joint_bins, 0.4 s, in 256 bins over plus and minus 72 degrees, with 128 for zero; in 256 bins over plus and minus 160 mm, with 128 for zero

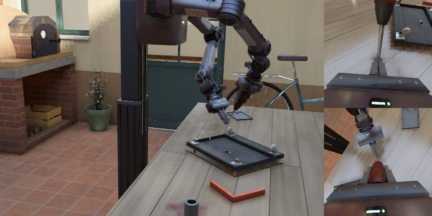R joints 87 12 -122 80 -46 30 39, 411 25 943, -38 33 -87, 80 58 -13, 35. L joints 42 46 -122 101 32 -25 -124, 346 80 817, 55 -48 -68, -65 -76 0, 2. Torso joints 876. Base. Camera 518 -1747 1367, -26 93 -26, 96 27 1

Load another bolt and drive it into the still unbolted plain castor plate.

128 128 128 128 128 128 128 1 128 128 128 128 128 128 128 22 128 128 128 128
